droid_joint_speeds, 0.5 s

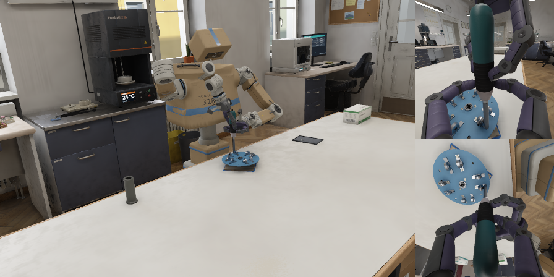R joints 124 35 -102 124 -60 16 26, 357 -126 182, 12 34 -93, -94 35 1, 24, tips 0 -19 145, 0 21 146. L joints 41 18 -82 111 12 -19 127, 360 -133 153, 43 -91 0, -91 -43 0, 28, tips 0 23 130, 0 -22 131. Torso joints 400. Base. Camera 1536 -1216 643, -75 59 -31, 63 77 -7

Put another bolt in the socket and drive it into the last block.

[0.00, 0.00, 0.00, 0.00, 0.00, 0.00, 0.00, 0.93, 0.000, 0.000, 0.000, 0.000, 0.000, 0.000, 0.00, 0.00, 0.00, 0.00, 0.00, 0.00, 0.00, 0.65, 0.000, 0.013, 0.000, 0.000, -0.016, 0.001, 0.000, 0.000, 0.000, 0.000]
